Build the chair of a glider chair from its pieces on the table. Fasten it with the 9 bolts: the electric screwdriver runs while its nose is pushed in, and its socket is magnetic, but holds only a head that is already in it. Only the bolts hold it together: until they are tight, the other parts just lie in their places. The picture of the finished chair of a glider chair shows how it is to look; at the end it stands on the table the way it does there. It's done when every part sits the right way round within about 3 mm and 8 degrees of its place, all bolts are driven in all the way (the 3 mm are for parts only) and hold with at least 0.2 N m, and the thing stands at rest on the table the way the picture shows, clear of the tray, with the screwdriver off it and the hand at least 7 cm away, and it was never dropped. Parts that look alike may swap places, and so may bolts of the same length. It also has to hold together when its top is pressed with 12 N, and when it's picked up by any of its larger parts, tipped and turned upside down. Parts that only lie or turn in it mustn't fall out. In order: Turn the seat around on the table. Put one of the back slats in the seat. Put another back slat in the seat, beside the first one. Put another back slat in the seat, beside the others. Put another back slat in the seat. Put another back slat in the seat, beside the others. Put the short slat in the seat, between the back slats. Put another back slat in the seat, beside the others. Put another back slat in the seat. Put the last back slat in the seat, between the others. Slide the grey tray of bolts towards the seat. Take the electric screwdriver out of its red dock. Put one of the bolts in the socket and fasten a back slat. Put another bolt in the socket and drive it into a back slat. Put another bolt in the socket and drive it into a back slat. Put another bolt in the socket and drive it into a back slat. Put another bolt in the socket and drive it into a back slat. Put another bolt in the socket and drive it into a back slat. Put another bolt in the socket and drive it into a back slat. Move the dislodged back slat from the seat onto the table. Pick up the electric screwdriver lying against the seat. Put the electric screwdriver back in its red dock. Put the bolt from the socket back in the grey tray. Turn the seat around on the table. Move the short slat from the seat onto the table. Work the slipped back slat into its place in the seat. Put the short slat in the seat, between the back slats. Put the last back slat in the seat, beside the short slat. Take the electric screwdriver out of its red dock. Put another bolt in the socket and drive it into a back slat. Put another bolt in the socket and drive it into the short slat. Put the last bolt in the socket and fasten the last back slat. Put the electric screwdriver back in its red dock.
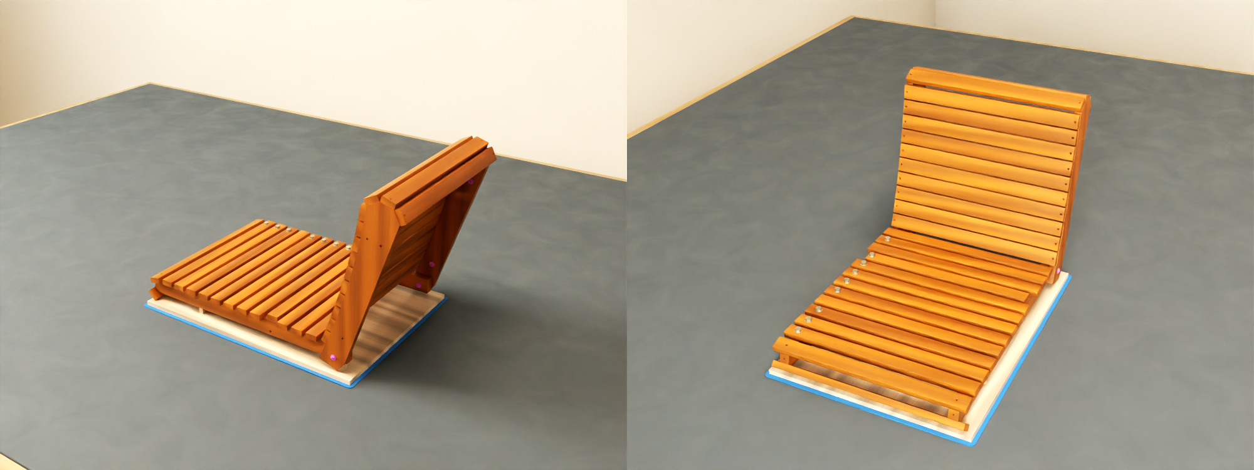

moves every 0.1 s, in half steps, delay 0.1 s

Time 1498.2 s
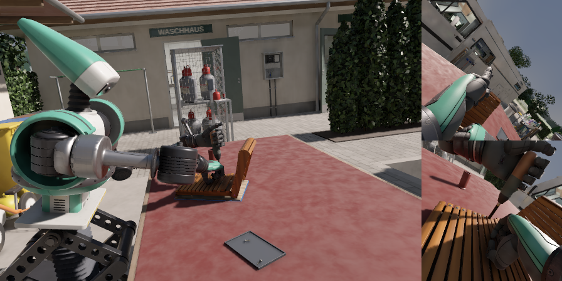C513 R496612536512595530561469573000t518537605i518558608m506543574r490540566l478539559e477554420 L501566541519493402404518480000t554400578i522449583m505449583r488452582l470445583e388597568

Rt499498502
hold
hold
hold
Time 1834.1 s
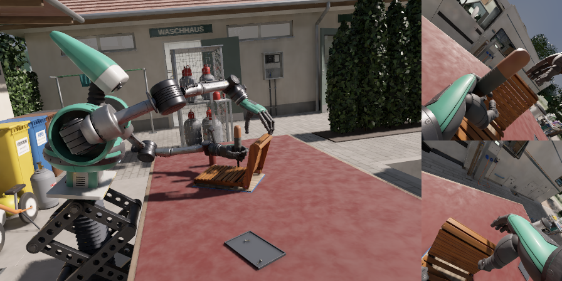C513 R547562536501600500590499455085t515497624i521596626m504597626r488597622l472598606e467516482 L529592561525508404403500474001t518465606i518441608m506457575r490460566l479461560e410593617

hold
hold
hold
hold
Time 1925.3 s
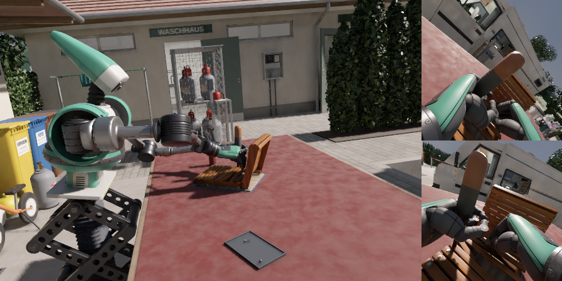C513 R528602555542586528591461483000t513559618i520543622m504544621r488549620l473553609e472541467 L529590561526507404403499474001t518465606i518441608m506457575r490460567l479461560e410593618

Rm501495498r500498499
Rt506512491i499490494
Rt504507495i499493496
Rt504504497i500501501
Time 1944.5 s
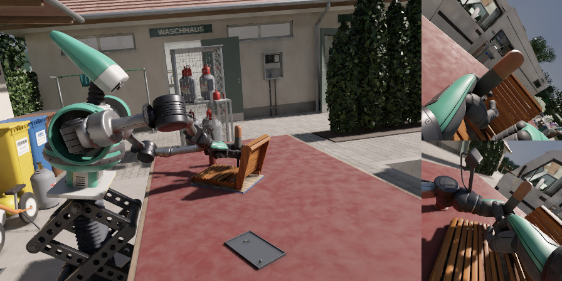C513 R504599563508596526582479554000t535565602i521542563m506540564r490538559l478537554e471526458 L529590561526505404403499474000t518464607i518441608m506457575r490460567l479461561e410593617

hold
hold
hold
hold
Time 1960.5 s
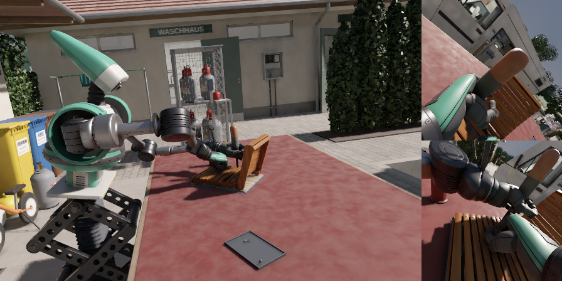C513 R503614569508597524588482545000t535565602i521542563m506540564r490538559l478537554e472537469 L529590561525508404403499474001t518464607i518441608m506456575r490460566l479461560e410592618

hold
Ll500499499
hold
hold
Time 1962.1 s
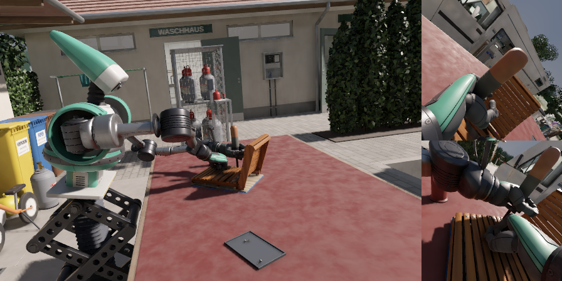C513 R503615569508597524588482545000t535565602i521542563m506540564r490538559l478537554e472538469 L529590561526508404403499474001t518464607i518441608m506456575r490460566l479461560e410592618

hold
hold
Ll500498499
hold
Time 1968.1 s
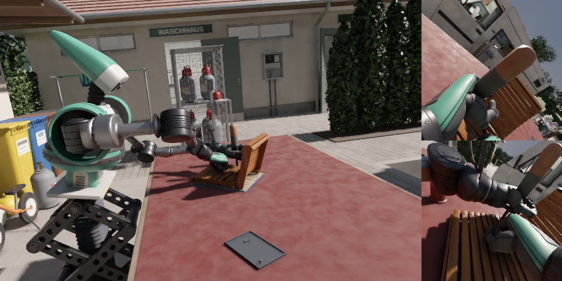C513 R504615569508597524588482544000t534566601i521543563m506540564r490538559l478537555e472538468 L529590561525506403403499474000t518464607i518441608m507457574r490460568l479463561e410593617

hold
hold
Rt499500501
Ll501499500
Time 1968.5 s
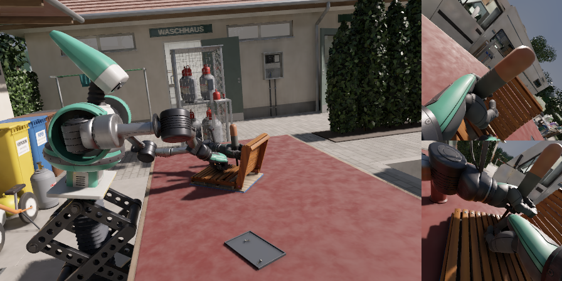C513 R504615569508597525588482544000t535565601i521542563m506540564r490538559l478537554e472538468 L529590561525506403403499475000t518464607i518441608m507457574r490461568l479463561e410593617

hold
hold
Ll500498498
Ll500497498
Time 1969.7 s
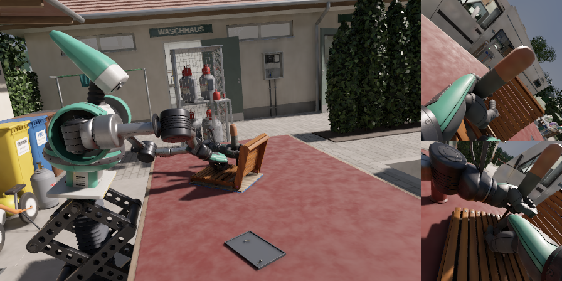C513 R503615569507597524588482545000t535565602i521542563m506540564r490538559l478537554e472538468 L529590561525505403403499475000t518464607i518441608m507457574r490461568l479463561e410593617

Ll500497498
Ll500497498
Ll501498499
Ll500498498
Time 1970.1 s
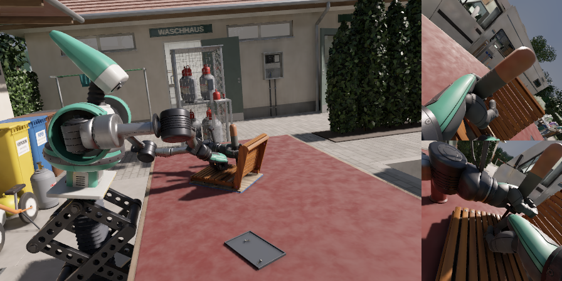C513 R503615569507597524588482545000t535565601i521543563m506540564r490538559l478537554e472538468 L529590561525506403403499475000t518464607i519441608m507457574r490461568l479463562e410593617

hold
Ll501499500
hold
Ll500497498
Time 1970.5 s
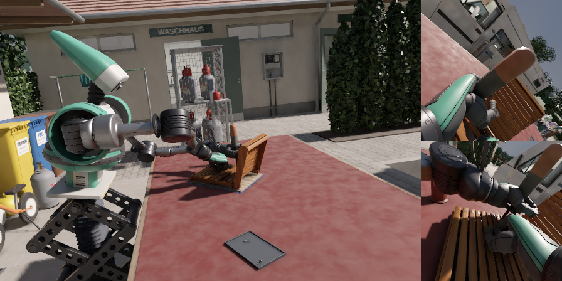C513 R503615569507597524588482545000t535565601i521543563m506540564r490538559l478537554e472538468 L529590561525506403403499475000t518464607i519441608m507457574r490461568l479464562e410593617

Ll500498498
hold
hold
Ll500499500
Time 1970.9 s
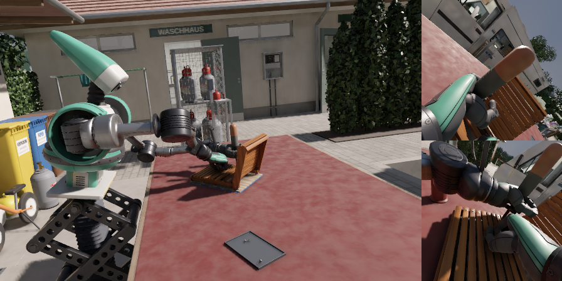C513 R503615569507597524588482545000t535565601i521542563m506540564r490538559l478537554e472538468 L529591561525506403403499475000t518464607i518441608m507457574r490461568l479464562e410593617

Ll500497498
Ll500498498
hold
R499500502500500500500 L500498500500500500500l500498498
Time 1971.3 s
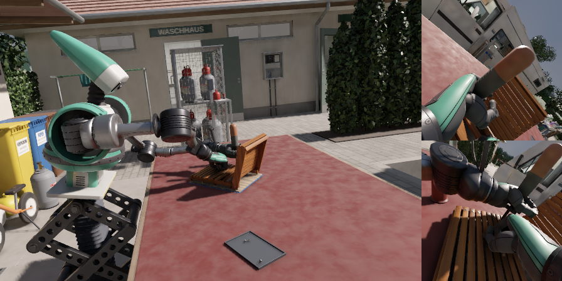C513 R503615569507597524588482545000t535565601i521542563m506540564r490538559l478537554e472538468 L529590561525506403403499475000t518464607i518441608m507457574r490461568l479464562e410593617

Ll500497498
R498500499500500500500 L498500499
hold
hold
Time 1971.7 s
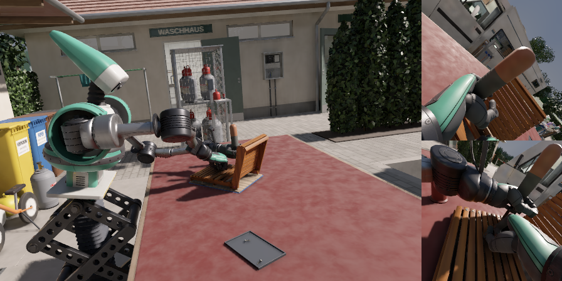C513 R503615569507597524588482545000t535564602i521542563m505540564r490538559l478537554e472538468 L529590561525503403403498475000t518464607i518441608m507457574r490460567l478463561e410594616

R499500502
hold
hold
Ll500498499
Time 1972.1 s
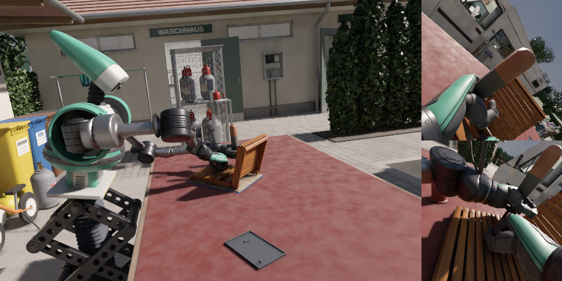C513 R503614569507597525588482545000t535564602i521542563m506540564r490538559l478537554e472538468 L529590561525503403403498475000t518464607i518441608m507457574r490461568l479463561e410594616

hold
hold
hold
hold
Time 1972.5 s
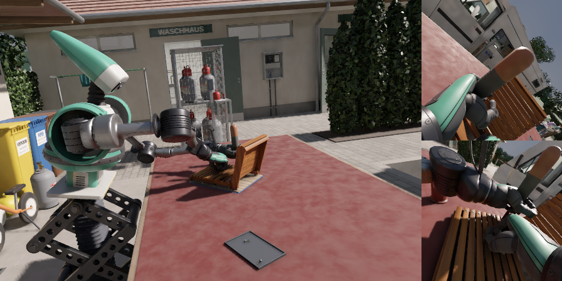C513 R503615569507597525588482545000t535565602i521542563m506540564r490538559l478537554e472538468 L529590561525504403403498475000t518464607i518441608m507457574r490460567l479462560e410594616

Ll501499499
hold
Ll500499499
hold
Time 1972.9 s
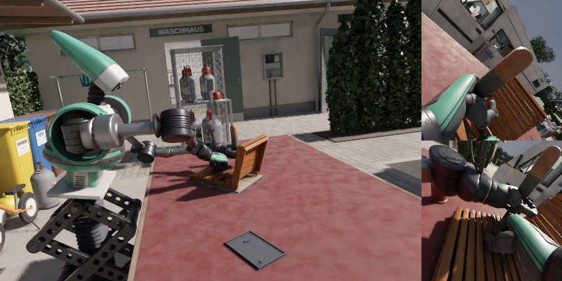C513 R503615569507597525588482545000t535565602i521542563m506540564r490538559l478537555e472538468 L529591561525504403403498475000t518464607i518441608m506457574r490460567l479463561e410593616

hold
hold
hold
hold
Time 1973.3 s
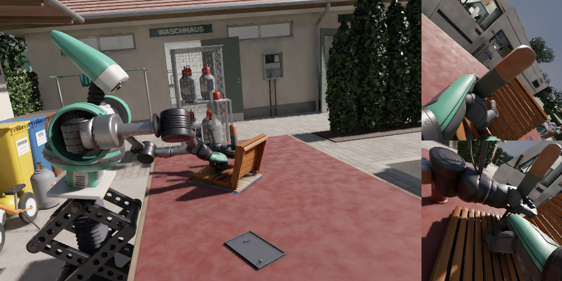C513 R503614569507597524588482545000t534565602i521542563m506540564r490538559l478537555e472538468 L529590561525504403403499475001t518465607i518441608m506457574r490460567l479462560e410594616

hold
hold
hold
Ll500499500
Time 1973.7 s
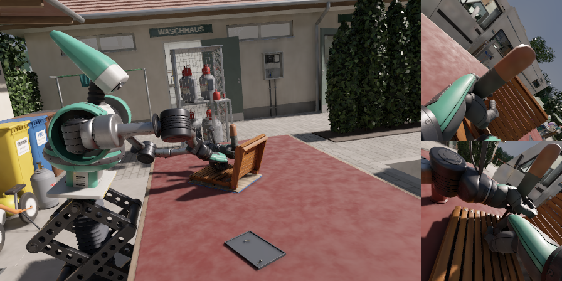C513 R503614569507597525588482545000t535565602i521542563m506540564r490538559l478537554e472538468 L529591561525504403403499475001t518465607i518441608m507457574r490461569l479463561e410594616

Ll500498499
hold
Ll501499499
Ll500498498
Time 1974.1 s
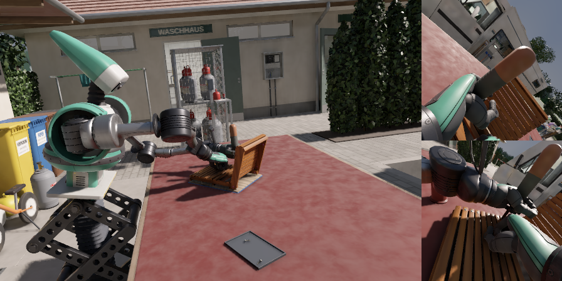C513 R503615569507597524588482545000t535564602i521542563m506540564r490538559l478537554e472538468 L529590561525504403403499475001t518465607i518441608m507457574r490460568l479463562e410594616

hold
Ll500499499
Ll500499499
Ll500498498
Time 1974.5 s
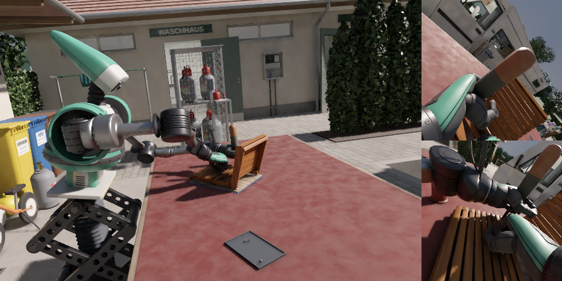C513 R503615569507597524588482545000t535564602i521542563m506540564r490538559l478537555e472538468 L529591561525504403403498475001t518465607i518441608m507457574r490460568l479463561e410593616

hold
hold
hold
Ll501498500
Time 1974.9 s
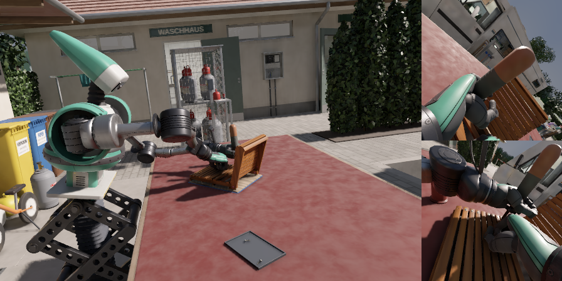C513 R503615569507597525588482545000t535565602i521542563m506540564r490538559l478537554e472538468 L529591561525504403403499475000t518464607i518441608m507457574r490460567l479463560e410594616

Ll501498499
Ll501498500
Ll500498499
hold
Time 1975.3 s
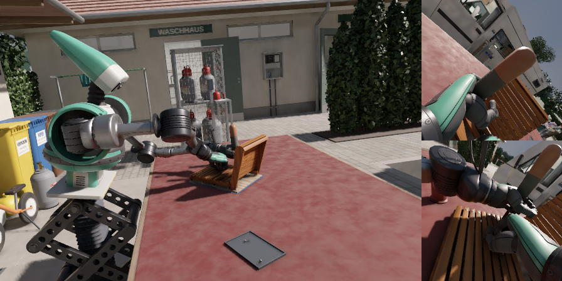C513 R503615569507597525588482545000t535564602i521542563m506540564r490538559l478537554e472538468 L529590561525504403403498475000t518464607i518441608m507457574r490461568l479463561e410593616

hold
hold
L498494499
hold
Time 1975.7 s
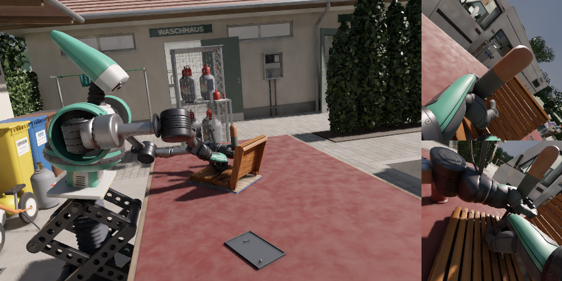C513 R503615569507597524588482545000t534565602i521542563m506540564r490538559l478537555e472538468 L529591561525504403403499475001t518465607i518441608m506457574r490460567l479462560e410594616

hold
Ll500499500
Ll500498498
hold
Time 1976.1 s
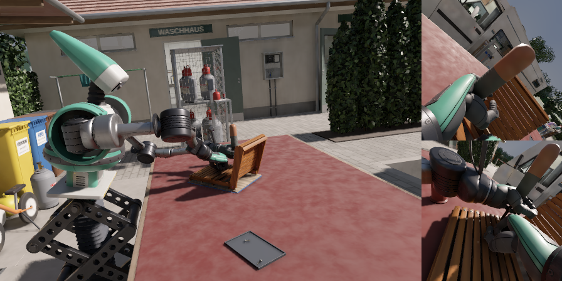C513 R503615569507597525588482545000t535565602i521542563m506540564r490538559l478537554e472538468 L529591561525504403403499475002t519466607i518441608m507457574r490460568l479463562e410594616

Ll500499499
hold
hold
hold
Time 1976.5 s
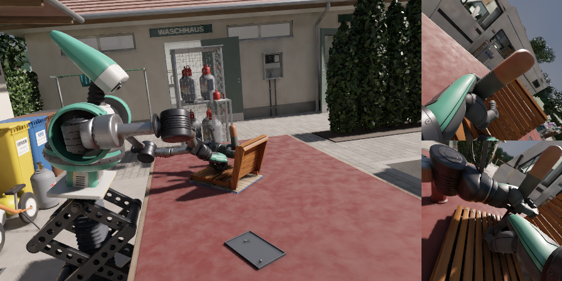C513 R503615569507597524588482545000t535564602i521542563m506540564r490538559l478537555e472538468 L529590561525504403403498475001t518465607i518441608m507457574r490461568l479463561e410593616

Ll500498500
Ll500498498
Ll500498498
hold
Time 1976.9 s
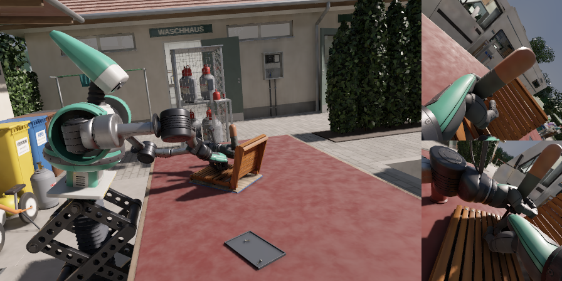C513 R503615569507597525588482545000t535564602i521542563m506540564r490538559l478537555e472538468 L529590561525504403403499475001t518465607i518441608m507457574r490461567l479463561e410594616

Ll500499500
hold
hold
Ll500498498
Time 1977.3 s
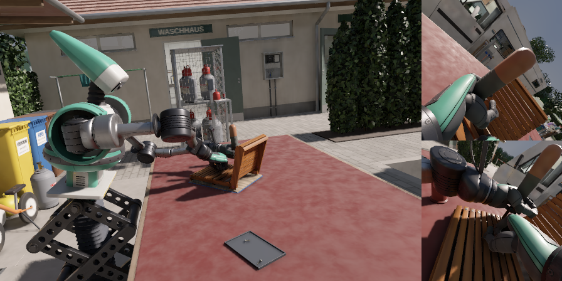C513 R503615569507597524588482545000t535564602i521542563m506540564r490538559l478537555e472538468 L529590561525504403403499475001t518465607i518441608m507457574r490460567l479463561e410594616

Ll500499500
Ll500498498
hold
hold
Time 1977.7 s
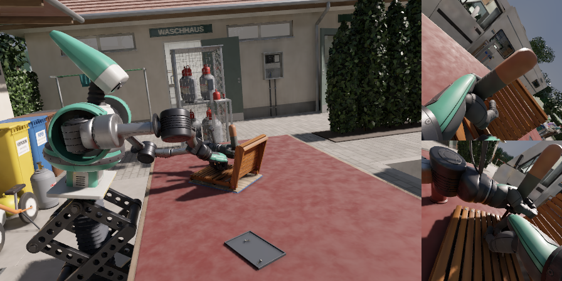C513 R503615569507597525588482545000t535564602i521542563m506540564r490538559l478537554e472538468 L529590561525504403403499475001t518465607i518441608m507457574r490460567l478463562e410594616

Ll501499500
Ll500498499
hold
hold
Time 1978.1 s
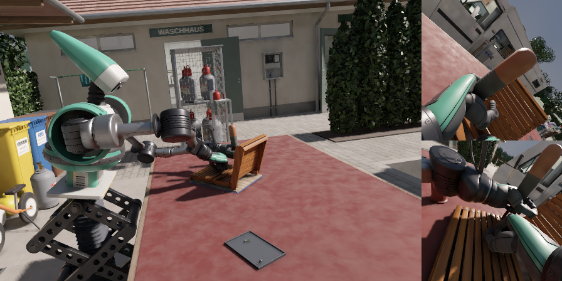C513 R503615569507597525588482545000t535564602i521542563m506540564r490538559l478537554e472538468 L529590561525504403403498475001t518465607i518441608m507457574r490460567l479463561e410594616

hold
hold
hold
hold
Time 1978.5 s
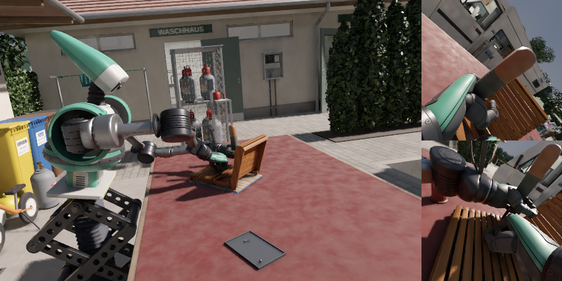C513 R503615569507597524588482545000t535565602i521542563m506540564r490538559l478537555e472538468 L529591561525504403403499475002t518465607i518441608m507457574r490460568l478463561e410594616

Ll501498500
Ll501499499
Ll500498499
hold
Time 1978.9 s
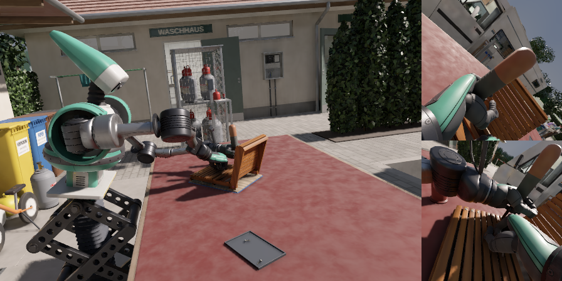C513 R503615569507597525588482545000t535564602i521542563m506540564r490538559l478537554e472538468 L529591561525504403403499475002t517465607i518441608m507457574r490460567l479463561e410594616

hold
hold
Ll501499499
Ll501498498
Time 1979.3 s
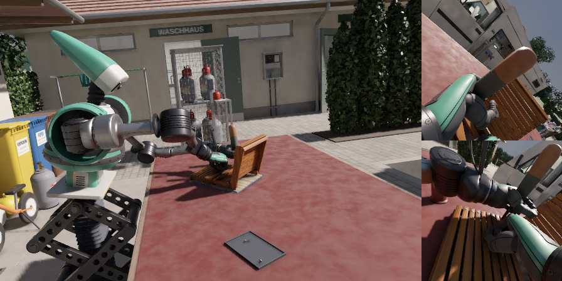C513 R503615569507597525588482545000t535564602i521542563m506540564r490538559l478537554e472538468 L529590561525504403403499475001t517465607i518441608m507457574r490460567l478463561e410594616

Ll501499499
Ll500498499
hold
hold
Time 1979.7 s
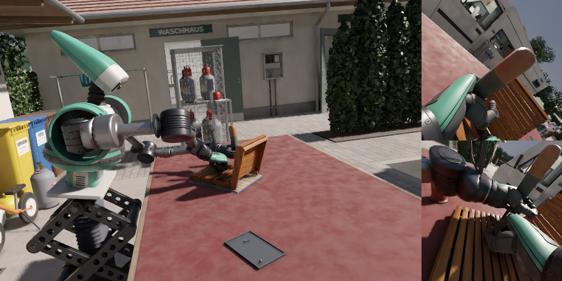C513 R503615569507597525588482545000t535564602i521542563m506540564r490538559l478537554e472538468 L529591561525504403403498475001t518465607i518441608m507457574r490461568l479463561e410594616

hold
Ll501499499
Ll500498498
hold
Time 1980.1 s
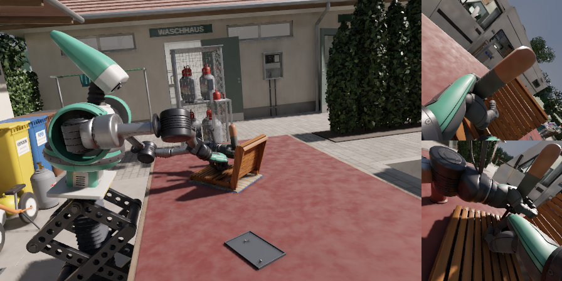C513 R503615569507597525588482545000t535564602i521542563m506540564r490538559l478537554e472538468 L529591561525504403403499475002t517466607i518441608m507457574r490460568l479463561e410594616

Ll501499499
hold
Ll500498499
hold
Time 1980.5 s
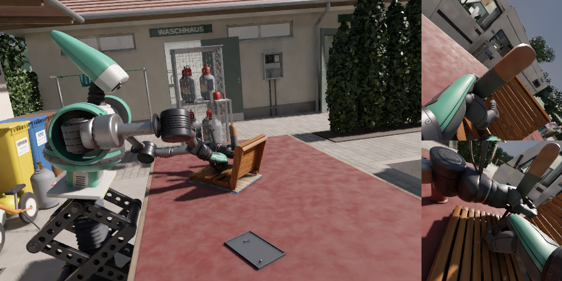C513 R503615569507597525588482545000t535565602i521542563m506540564r490538559l478537555e472538468 L529591561525505403403499475002t518466607i518441608m507457574r490460568l480463561e410594616

hold
hold
hold
hold
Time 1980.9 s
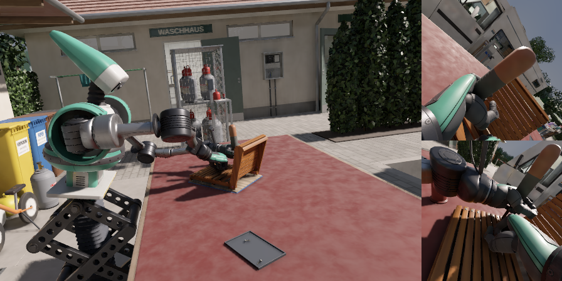C513 R503615569507597525588482545000t535565602i521542563m506540564r490538559l478537555e472538468 L529591561525504403403499475003t518467607i518441608m507457574r490460567l479462561e410594616

Lt499497499
hold
Ll500499500
Ll500498498
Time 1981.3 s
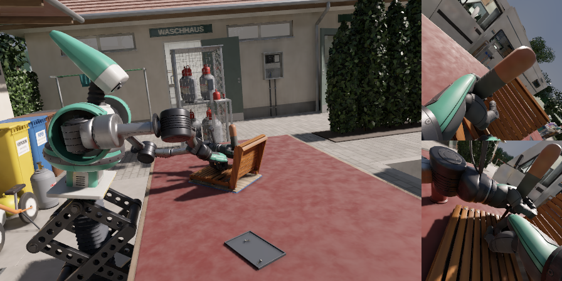C513 R503615569507597524588482545000t535564602i521542563m506540564r490538559l478537554e472538468 L529590561525504403403499475003t516467607i518441608m507457574r490460568l479462561e410594616

hold
Ll501499499
Ll501498498
hold
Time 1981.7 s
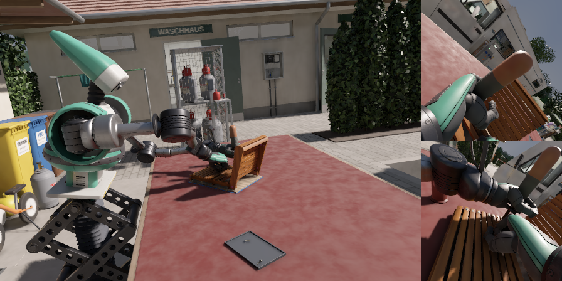C513 R503615569507597524588482545000t534565602i521542563m506540564r490538559l478537555e472538468 L529590561525504403403498475002t517466606i518441608m506457574r490460567l479462560e410593616

hold
hold
hold
hold
